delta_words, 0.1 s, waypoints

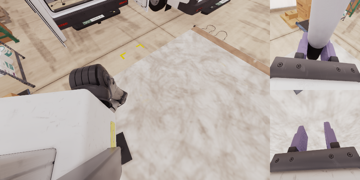R 345 388 -322, -1 100 0, -79 -1 61, 40. L -441 589 -18, -99 9 11, 11 1 99, 29. Base. Camera 1579, 0 91 42, 100 0 0

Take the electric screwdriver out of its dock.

R right 0 tipright 1 L up 10 tipaway 0 close 29 B500500500
